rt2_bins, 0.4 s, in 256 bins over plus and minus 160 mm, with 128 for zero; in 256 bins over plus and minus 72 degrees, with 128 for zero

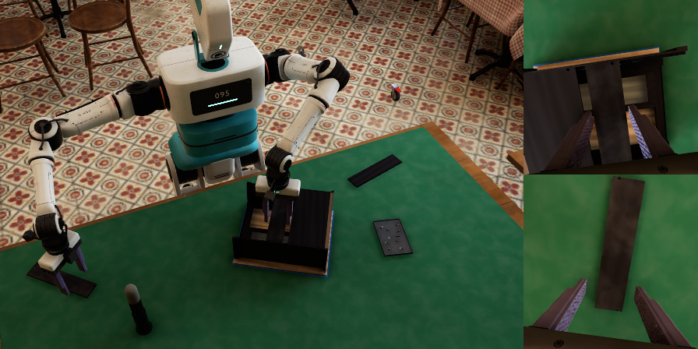R 399 -590 805, 0 0 -100, -73 68 0, 79. L 474 60 891, 0 0 -100, -51 -86 0, 59. Base. Camera 1451 -347 2160, -66 24 -71, 36 93 -2

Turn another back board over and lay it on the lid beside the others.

0 128 128 128 128 128 128 98 102 103 133 128 128 128 138 128 128 128
